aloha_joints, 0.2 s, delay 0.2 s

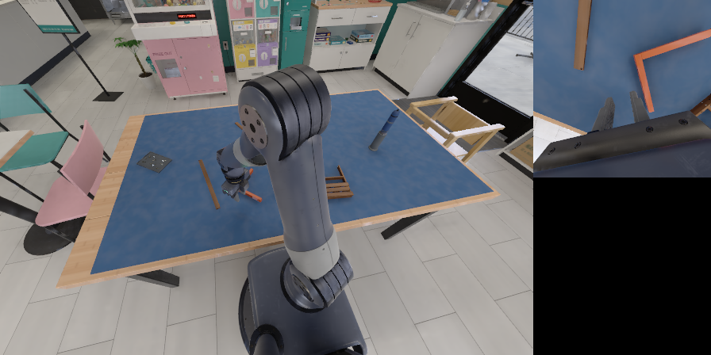R joints -26 32 104 0 44 -21, 403 168 65, 0 0 -100, 74 -68 0, 30. Torso joints 430. Base. Camera 13 139 687, 59 -12 -80, -20 -98 0
[-0.457, 0.555, 1.813, 0.000, 0.765, -0.366, 0.27, 0.430, 0.000, 0.000, 0.000]

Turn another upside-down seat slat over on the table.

[-0.630, 0.663, 1.667, 0.014, 0.802, 0.313, 0.27, 0.430, 0.000, 0.000, 0.000]
